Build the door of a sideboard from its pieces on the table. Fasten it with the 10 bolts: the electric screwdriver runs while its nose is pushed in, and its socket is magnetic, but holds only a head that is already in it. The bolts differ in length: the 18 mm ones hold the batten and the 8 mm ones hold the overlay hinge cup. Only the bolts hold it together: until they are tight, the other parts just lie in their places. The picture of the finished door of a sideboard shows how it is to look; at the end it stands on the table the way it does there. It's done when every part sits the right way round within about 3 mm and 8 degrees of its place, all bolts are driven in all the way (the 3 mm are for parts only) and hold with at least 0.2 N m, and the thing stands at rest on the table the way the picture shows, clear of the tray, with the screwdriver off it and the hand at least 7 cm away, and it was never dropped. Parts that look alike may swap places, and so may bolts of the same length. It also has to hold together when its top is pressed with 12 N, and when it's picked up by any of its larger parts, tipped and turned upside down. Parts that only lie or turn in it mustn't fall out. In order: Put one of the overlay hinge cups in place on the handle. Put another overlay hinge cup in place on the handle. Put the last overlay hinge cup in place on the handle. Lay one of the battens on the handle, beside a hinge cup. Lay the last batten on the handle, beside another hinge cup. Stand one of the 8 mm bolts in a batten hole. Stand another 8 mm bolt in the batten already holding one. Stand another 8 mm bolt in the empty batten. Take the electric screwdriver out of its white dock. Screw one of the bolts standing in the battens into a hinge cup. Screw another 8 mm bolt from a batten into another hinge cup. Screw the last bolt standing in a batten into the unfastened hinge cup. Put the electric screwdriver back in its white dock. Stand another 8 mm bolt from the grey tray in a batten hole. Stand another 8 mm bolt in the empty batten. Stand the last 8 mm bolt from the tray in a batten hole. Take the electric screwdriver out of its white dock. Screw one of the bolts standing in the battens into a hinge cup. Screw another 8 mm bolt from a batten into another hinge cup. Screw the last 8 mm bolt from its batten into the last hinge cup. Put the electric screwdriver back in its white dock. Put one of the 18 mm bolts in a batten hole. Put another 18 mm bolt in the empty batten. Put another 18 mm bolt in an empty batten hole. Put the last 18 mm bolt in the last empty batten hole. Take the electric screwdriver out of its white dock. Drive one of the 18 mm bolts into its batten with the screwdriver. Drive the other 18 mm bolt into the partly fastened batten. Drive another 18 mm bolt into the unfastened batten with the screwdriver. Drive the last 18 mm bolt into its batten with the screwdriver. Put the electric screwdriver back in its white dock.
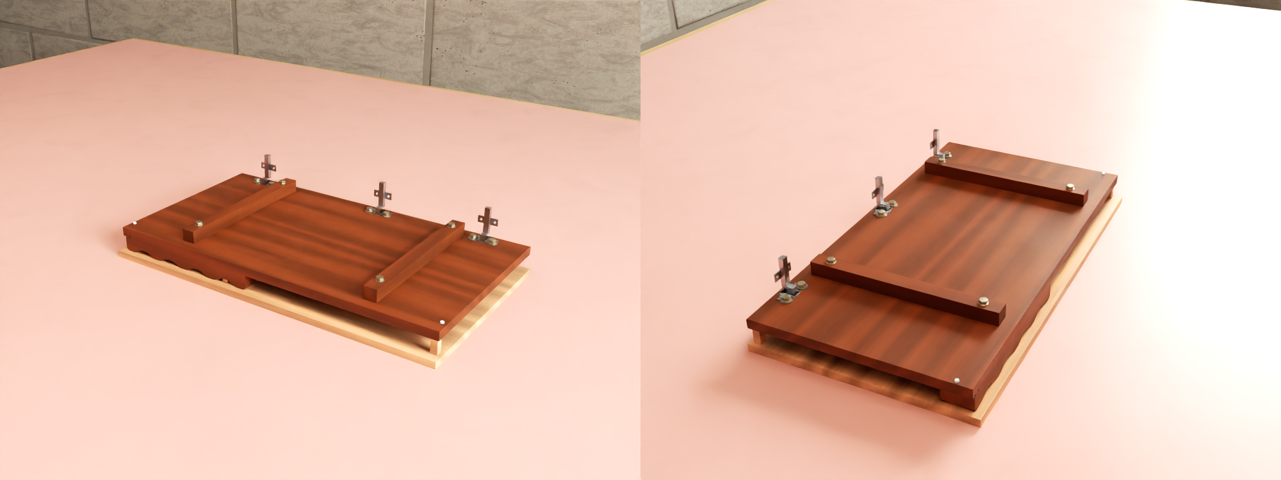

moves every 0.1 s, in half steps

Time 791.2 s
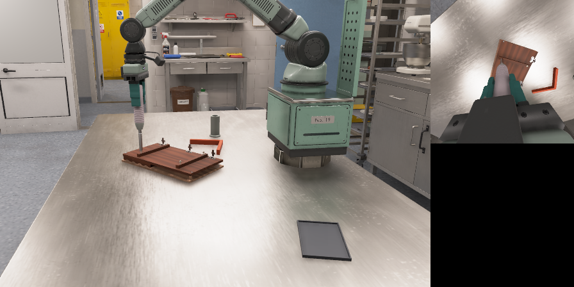C517 R439561561502600500525499597032e507459565

R500502500500594500500
R500502498500598502500
R500500500500598500500
R500500500502598500500
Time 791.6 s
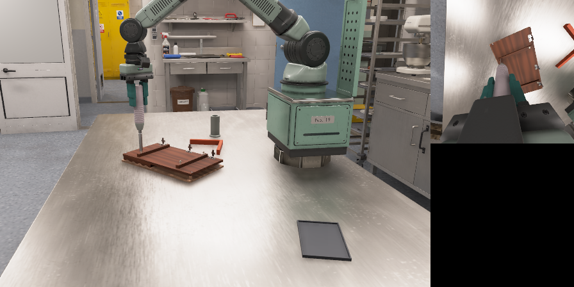C517 R439561561501600499581500559032e508460560

R500498500500576500500
R502498500500506500500
R500500500500440500500
R500500500500406500500
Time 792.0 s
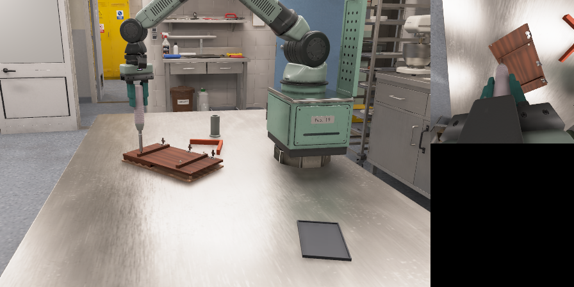C517 R439561560501600500578500563032e508460559

R500502502500402500500
R500502502500402500500
R500500500500404500500
R500500500500420500500
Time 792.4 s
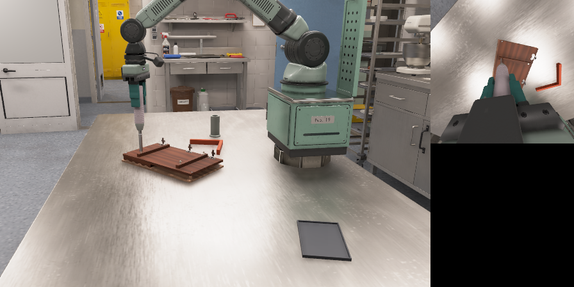C517 R439561560501600500519500598032e507459565

R500500500500456500500
hold
hold
hold
hold
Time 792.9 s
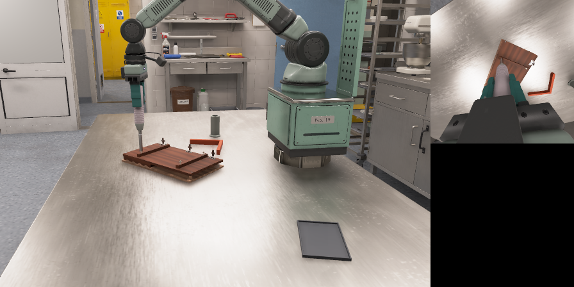C517 R439561561501600500508500600032e507459567

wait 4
R500502500
R500504500
R500508498
hold
hold
